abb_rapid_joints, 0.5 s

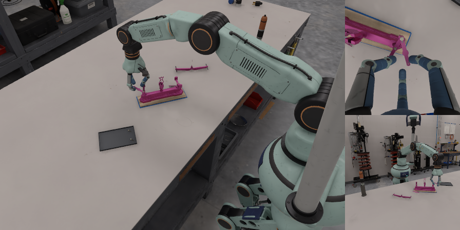R joints -3 59 45 0 66 -42, 664 36 87, 0 0 -100, 71 70 0, 32, tips 0 -24 147, 21 12 147, -20 12 146. Torso joints 253. Base. Camera -14 649 836, 42 -54 -73, -79 -61 -1
MoveAbsJ [-2.9,59.3,45.0,-0.2,66.3,-41.7], vmax, fine, tool0;
g_MoveTo 31.8;
Set_thumb [0.0,-24.1,146.6];
Set_index [20.9,12.0,146.5];
Set_middle [-20.4,11.8,146.4];
Set_torso [253.0];
Set_base [0.0,0.0,0.0];

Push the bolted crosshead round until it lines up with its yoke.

MoveAbsJ [-2.9,59.3,45.0,-0.3,66.4,-41.8], vmax, fine, tool0;
g_MoveTo 28.1;
Set_index [16.8,8.2,145.0];
Set_middle [-21.1,12.3,146.3];
